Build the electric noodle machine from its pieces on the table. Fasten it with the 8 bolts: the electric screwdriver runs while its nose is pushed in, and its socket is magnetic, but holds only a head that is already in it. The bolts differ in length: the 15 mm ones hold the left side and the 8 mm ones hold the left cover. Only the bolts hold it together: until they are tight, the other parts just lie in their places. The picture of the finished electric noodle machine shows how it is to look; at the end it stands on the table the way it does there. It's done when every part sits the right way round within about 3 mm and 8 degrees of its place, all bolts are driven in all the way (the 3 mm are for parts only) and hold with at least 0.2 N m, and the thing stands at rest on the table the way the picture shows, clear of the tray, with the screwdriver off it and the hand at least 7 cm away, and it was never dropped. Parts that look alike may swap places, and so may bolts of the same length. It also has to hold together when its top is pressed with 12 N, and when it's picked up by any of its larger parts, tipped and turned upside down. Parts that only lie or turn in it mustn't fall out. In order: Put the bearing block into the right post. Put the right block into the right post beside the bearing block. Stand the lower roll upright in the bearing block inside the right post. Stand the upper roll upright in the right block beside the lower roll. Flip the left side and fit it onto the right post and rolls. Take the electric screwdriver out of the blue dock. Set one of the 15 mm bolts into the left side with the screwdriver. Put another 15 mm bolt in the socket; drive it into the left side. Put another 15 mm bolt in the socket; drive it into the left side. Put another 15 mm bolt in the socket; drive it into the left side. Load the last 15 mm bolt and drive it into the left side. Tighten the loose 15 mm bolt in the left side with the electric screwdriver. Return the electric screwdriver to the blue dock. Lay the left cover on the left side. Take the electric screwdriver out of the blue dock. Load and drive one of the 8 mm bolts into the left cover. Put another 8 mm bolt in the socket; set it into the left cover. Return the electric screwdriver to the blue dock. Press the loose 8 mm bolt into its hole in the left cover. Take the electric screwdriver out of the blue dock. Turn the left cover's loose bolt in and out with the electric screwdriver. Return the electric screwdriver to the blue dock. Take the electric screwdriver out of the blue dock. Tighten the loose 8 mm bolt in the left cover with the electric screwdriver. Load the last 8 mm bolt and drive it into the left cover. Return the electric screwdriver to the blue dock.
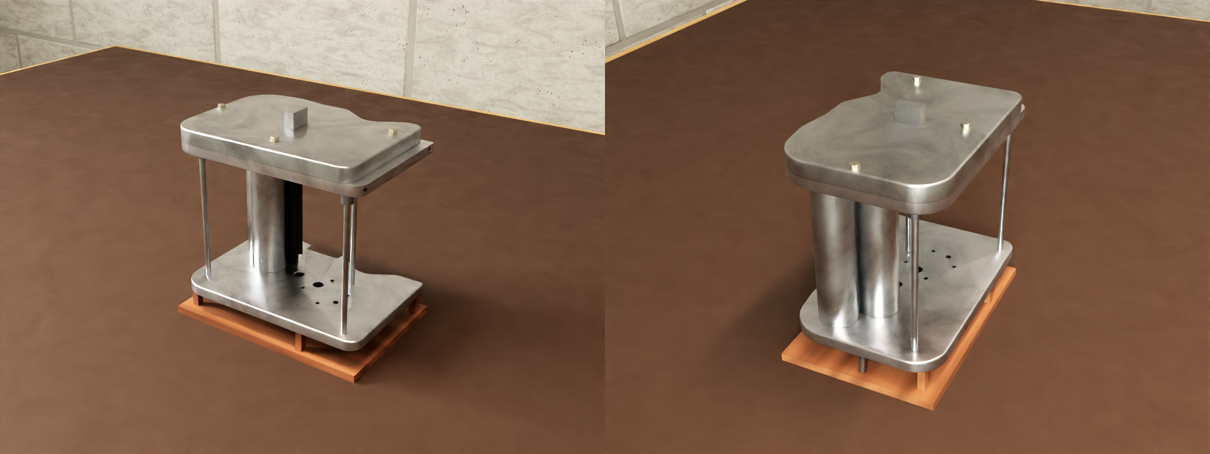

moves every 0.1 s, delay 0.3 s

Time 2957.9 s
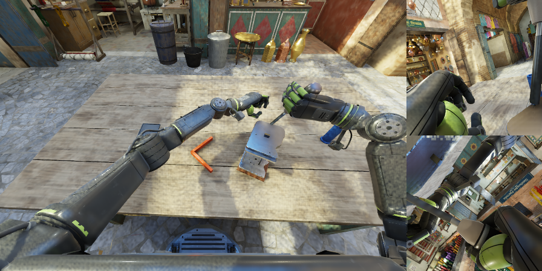C550 R565568349477500597403504477000t515542623i521549624m506544622r488547622l472551609e611604248 L564604371575566504444566451007t518469606i518437608m506457574r491460566l479461560e460585306 E500550

hold
hold
Rl501499500
hold
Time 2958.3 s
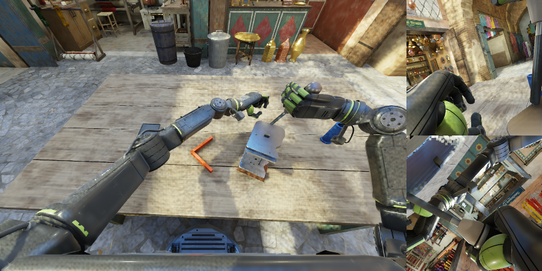C550 R564568348465500594407507465000t515542623i521549624m506544622r488547622l472551609e611603251 L564604371575566504444566451007t518469606i518437608m506457574r491460566l479461560e460585306 E500550

hold
hold
hold
hold
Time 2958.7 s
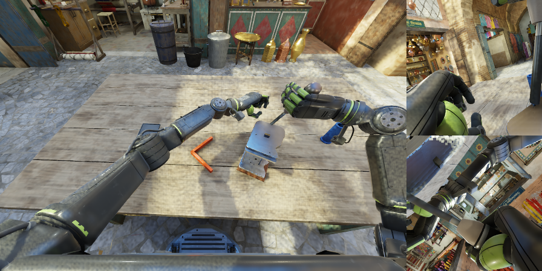C550 R564568348465500594407508465000t515542623i521549624m506544622r488547622l473550610e611603251 L564604371575566504444566451007t518469606i518437608m506457574r491460566l479461560e460585306 E500550

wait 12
Rl499500500
hold
hold
Rl501499500
hold
hold
hold
Rl501499499
hold
hold
Rl500501500
hold
hold
hold
R499498499500500499500
hold
hold
hold
hold
hold
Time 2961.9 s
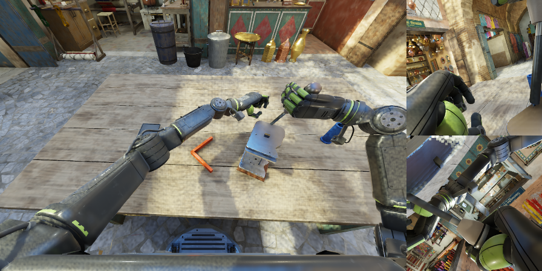C550 R564568348465500594407508465000t515542623i521549624m506544622r488547622l472551609e611603251 L564604371575566504444566451007t518469606i518437608m506457574r491460566l479461560e460585306 E500550

hold
hold
hold
hold
Ri498478487
hold
hold
hold
hold
hold
hold
hold
hold
hold
hold
hold
hold
hold
hold
Rl500501500
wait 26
Rl501500500
hold
hold
Rl500501500
hold
Rl499501500
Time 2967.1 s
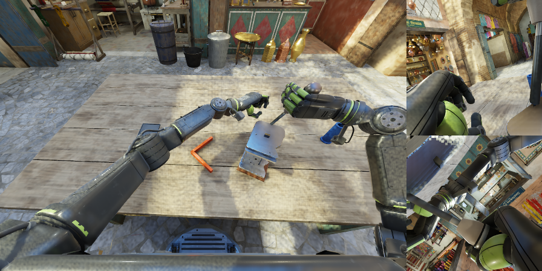C550 R564568348465500594407508465000t515542623i521549624m506544622r488547622l473552609e611603251 L564604371575566504444566451007t518469606i518437608m506457574r491460566l479461560e460585306 E500550

Rl500499500
hold
hold
Rl500499500
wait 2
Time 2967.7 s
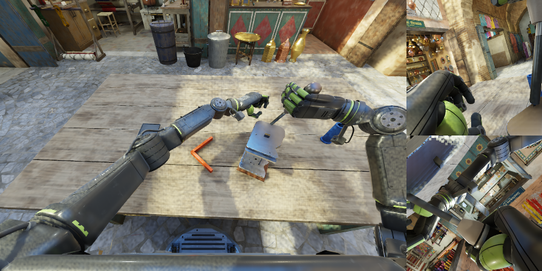C550 R564568348465500594407508465000t515542623i521549624m506544622r488547622l473552609e611603251 L564604371575566504444566451007t518469606i518437608m506457574r491460566l479461560e460585306 E500550

Rl500499500
R499497499
hold
Rl501499499
hold
R499498498
Rl500501500
Rl499501501
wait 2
Rl501499500
Rl501498499
R499497498
R499496498
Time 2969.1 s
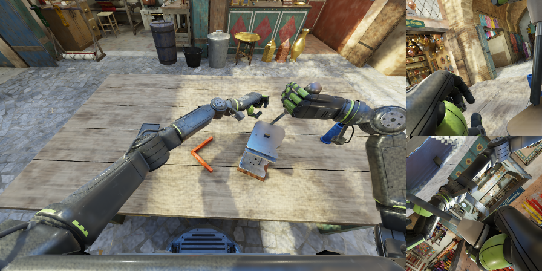C550 R564568348465500594407508465000t515542623i521549624m506544622r488547622l472550609e611603251 L564604371575566504444566451007t518469606i518437608m506457574r491460566l479461560e460585306 E500550

Rl500501500
hold
hold
hold
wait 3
